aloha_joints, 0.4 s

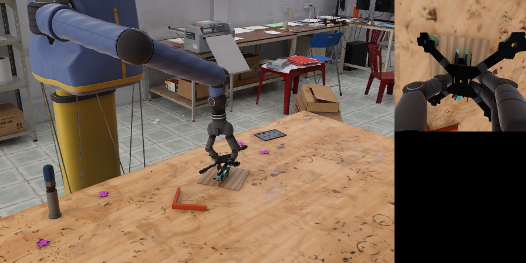R joints 87 -3 -114 93 -64 -12 156, 652 231 88, 12 4 -99, 86 49 13, 33, tips 0 -26 176, 15 29 178, -15 30 178. Torso joints 818. Base. Camera 1829 -928 893, -70 60 -38, 65 76 0
[1.524, -0.052, -1.993, 1.617, -1.122, -0.208, 2.715, 0.22, 0.000, -0.026, 0.176, 0.015, 0.029, 0.178, -0.015, 0.030, 0.178, 0.818, 0.000, 0.000, 0.000]

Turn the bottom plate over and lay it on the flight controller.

[1.546, -0.022, -1.987, 1.658, -1.208, -0.094, 2.719, 0.12, 0.000, -0.021, 0.174, 0.015, 0.023, 0.177, -0.015, 0.024, 0.177, 0.818, 0.000, 0.000, 0.000]
